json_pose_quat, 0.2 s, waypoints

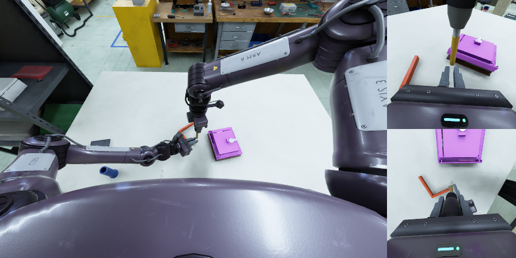R 436 -17 217, 0 0 -100, -96 -29 0, 35. L 428 -7 82, 50 -71 -50, -82 -57 0, 10. Base. Head 0 60. Camera 123 1 747, 50 0 -87, 0 -100 0
{"right": {"position": [0.436, -0.017, 0.217], "rotation": [0.000, 0.802, -0.597, -0.001], "gripper": 0.035}, "left": {"position": [0.428, -0.007, 0.082], "rotation": [0.233, 0.768, -0.399, 0.444], "gripper": 0.010}, "base": [0.000, 0.000, 0.000], "head": [0.000, 1.048]}

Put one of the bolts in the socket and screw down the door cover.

{"right": {"position": [0.443, -0.024, 0.226], "rotation": [0.001, 0.787, -0.617, -0.001], "gripper": 0.000}, "left": {"position": [0.426, -0.017, 0.086], "rotation": [0.235, 0.765, -0.398, 0.449]}, "head": [0.000, 1.049]}
